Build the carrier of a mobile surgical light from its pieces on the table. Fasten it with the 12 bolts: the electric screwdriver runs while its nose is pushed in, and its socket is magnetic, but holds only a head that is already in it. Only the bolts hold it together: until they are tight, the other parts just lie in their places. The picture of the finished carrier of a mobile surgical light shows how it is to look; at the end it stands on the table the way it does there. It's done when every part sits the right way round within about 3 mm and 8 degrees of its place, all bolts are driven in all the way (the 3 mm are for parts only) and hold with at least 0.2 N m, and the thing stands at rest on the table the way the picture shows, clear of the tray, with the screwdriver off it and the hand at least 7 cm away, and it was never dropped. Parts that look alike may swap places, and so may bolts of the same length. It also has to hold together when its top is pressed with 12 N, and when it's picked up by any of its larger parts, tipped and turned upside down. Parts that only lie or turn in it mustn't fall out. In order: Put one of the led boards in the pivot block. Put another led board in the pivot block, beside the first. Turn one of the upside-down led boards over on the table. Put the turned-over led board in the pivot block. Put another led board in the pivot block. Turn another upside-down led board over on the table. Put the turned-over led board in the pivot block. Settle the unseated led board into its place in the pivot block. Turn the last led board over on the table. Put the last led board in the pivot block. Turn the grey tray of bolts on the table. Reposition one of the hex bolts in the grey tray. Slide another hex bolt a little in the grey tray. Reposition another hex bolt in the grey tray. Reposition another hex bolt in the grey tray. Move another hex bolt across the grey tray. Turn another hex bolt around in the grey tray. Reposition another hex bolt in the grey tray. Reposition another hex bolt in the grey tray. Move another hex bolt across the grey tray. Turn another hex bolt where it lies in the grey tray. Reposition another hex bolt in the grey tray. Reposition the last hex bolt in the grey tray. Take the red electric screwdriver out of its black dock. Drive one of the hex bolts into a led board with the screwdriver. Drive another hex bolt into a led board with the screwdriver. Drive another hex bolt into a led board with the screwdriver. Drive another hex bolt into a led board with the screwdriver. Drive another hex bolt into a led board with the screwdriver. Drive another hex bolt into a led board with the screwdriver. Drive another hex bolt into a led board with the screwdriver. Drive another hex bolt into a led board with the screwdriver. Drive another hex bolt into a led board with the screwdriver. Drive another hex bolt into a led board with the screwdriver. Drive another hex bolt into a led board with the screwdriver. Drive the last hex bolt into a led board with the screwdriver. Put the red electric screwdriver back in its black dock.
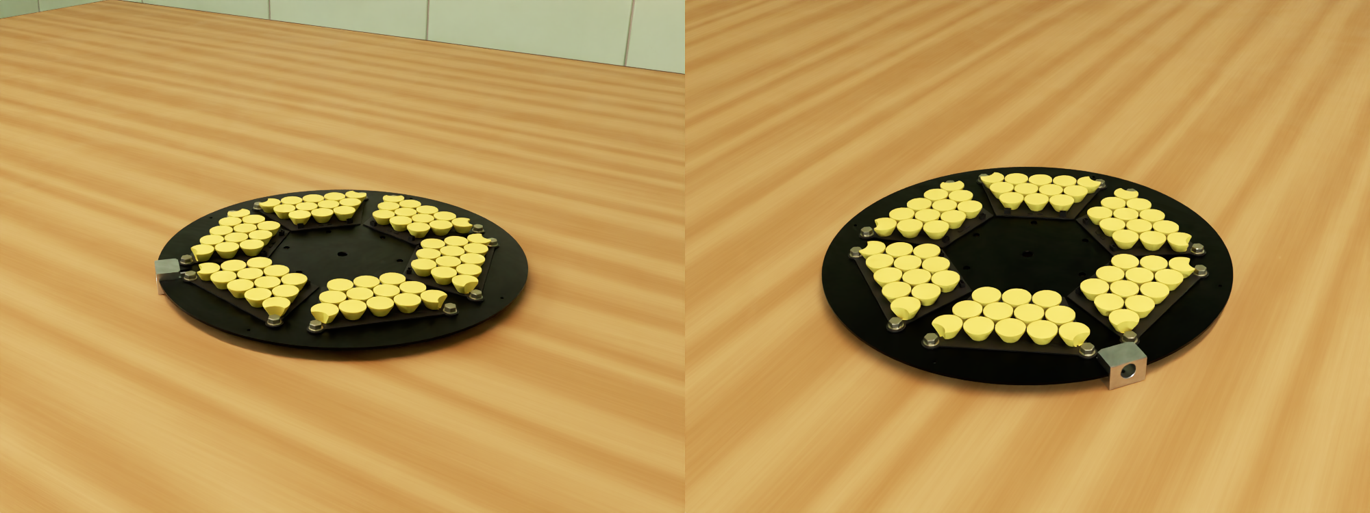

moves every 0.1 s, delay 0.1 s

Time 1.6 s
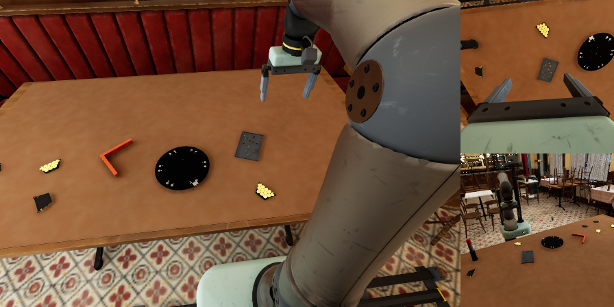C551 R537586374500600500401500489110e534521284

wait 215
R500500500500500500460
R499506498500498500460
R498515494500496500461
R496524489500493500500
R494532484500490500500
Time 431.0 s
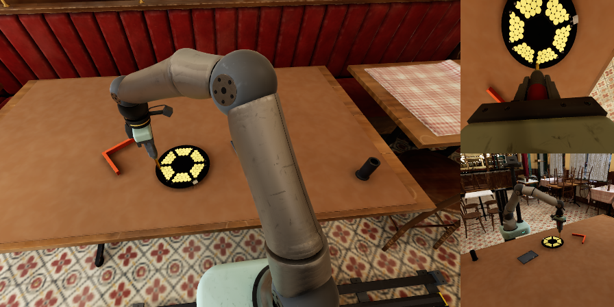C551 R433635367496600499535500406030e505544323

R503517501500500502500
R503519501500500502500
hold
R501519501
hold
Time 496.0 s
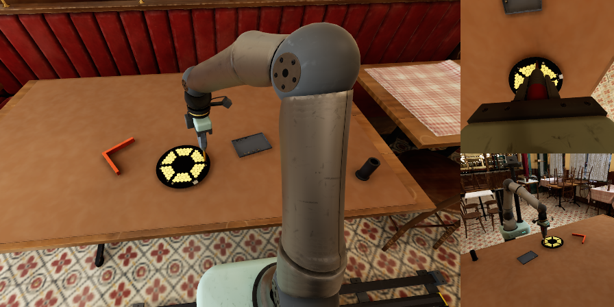C551 R475634376495600499535500406030e525533314

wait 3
R501500500
R501502500
R500506499
R500507499
hold
R501504500
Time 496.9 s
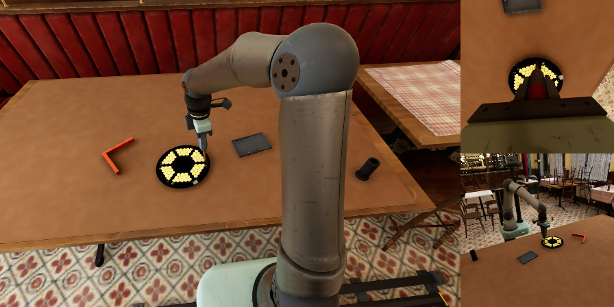C551 R475635376495600499535501406030e525533314

R501504501
R500504501
R500504500
R500504499
hold
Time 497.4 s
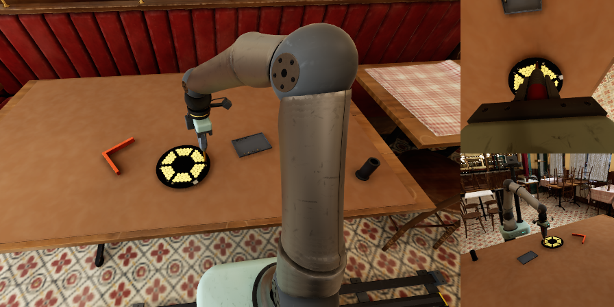C551 R475635376495600499535501406030e525533314

hold
hold
R500502499
R500499500
R500498500
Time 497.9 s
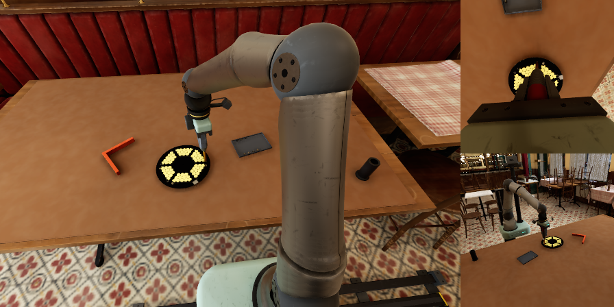C551 R475634376495600499535501406030e525533314

hold
hold
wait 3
R500503499
R499508499500500499500
R498512499500500498500
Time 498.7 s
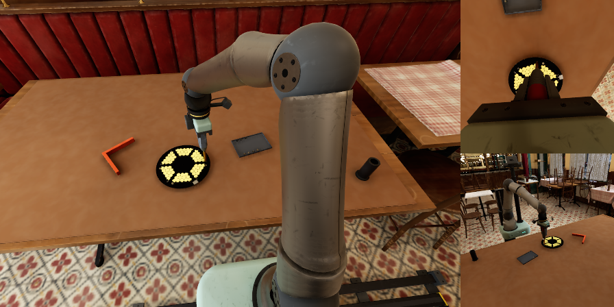C551 R475635376496600500534501406030e525533314

R497514499499500497500
R497517499499500497500
R498519499500500498500
R499519499
hold
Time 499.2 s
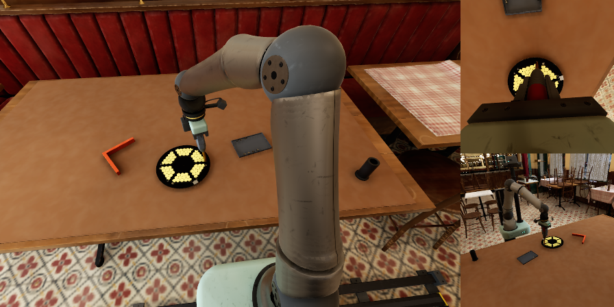C551 R473635376501600501535500406030e522534315

hold
R500519499
hold
hold
hold
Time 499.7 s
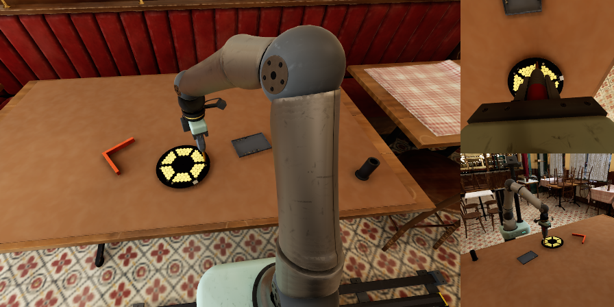C551 R473635376501600501535500406030e521534315

hold
hold
hold
hold
hold
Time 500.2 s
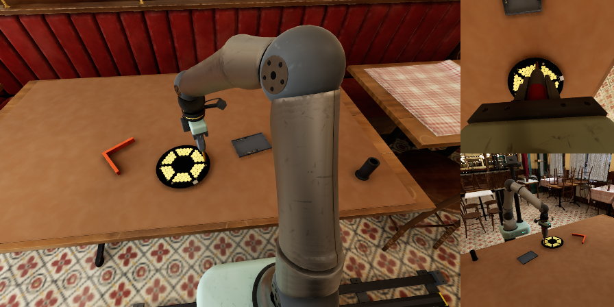C551 R473636376501600501534500406030e521534315

hold
hold
hold
hold
hold
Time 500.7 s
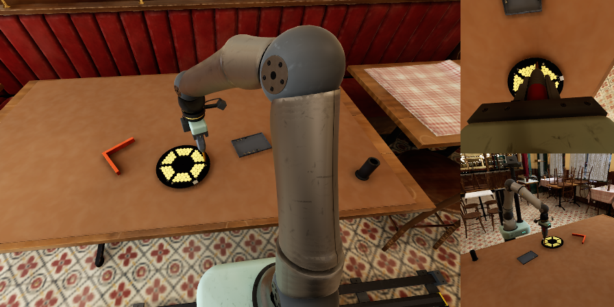C551 R473636376501600501534500406030e521534315

hold
hold
hold
hold
hold
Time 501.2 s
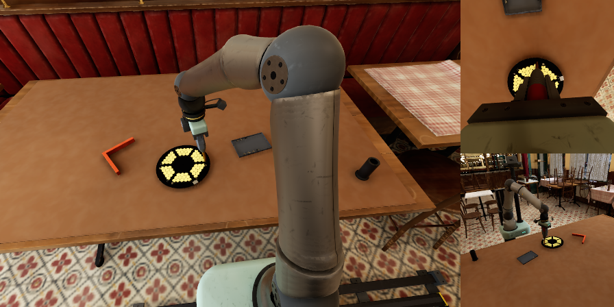C551 R473636376501600501534500406030e522534315

hold
R500515500
R500510500
R500505500
R500501500
R500498500
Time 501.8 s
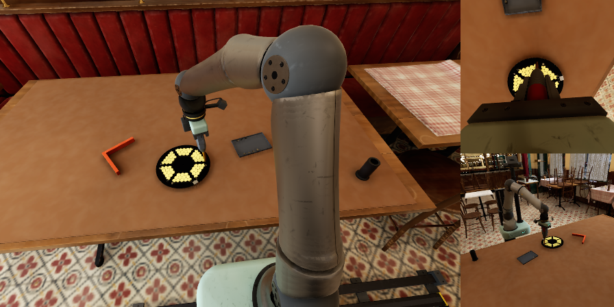C551 R474635376501600500534500406030e522534315

R500498500
R500499499501500500500
R500499496503500500500
R501499493507500501500
R501499490511500502500
